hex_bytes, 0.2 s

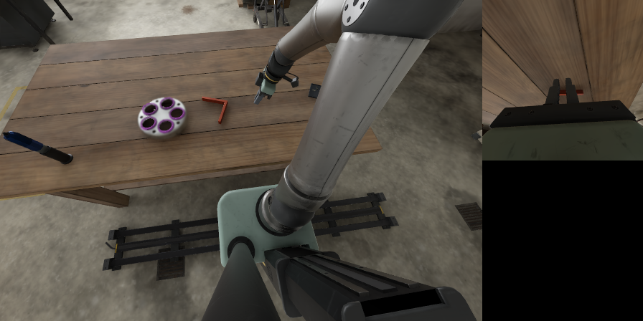R 70 527 520, -32 94 5, -14 1 -99, 12. Base. Camera 632, 0 91 40, 100 0 0

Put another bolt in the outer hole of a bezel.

9FA7327608166EA87FE43800800800
